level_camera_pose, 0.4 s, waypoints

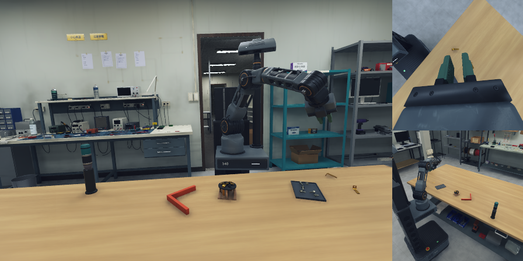R 525 91 778, 57 71 41, 74 -22 -63, 20. Base. Camera 369, -1 15 99, 100 4 0
R631523444557571541574478437020 B500500500

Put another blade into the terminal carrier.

R634530443554574539575478438020
